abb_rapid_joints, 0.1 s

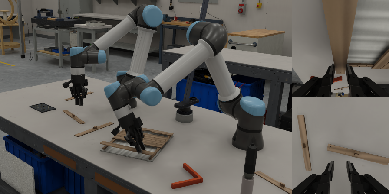R joints -28 -13 138 126 82 -27, 425 -423 110, 7 11 -99, -1 -99 -11, 32. L joints 25 31 93 103 111 -41, 539 141 59, -15 47 -87, -94 -33 -2, 28. Camera 1555 1042 698, -72 -62 -29, -66 75 3
T_ROB_R: MoveAbsJ [-27.5,-12.6,138.5,126.1,81.9,-26.9], vmax, fine, tool0;
T_ROB_R: g_MoveTo 32.0;
T_ROB_L: MoveAbsJ [25.2,31.1,93.3,102.7,110.8,-41.1], vmax, fine, tool0;
T_ROB_L: g_MoveTo 27.9;

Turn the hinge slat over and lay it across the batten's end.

T_ROB_R: MoveAbsJ [-28.9,-8.4,138.7,130.3,87.7,-19.8], vmax, fine, tool0;
T_ROB_L: MoveAbsJ [25.2,31.1,93.4,102.7,110.7,-41.2], vmax, fine, tool0;
T_ROB_L: g_MoveTo 0.0;
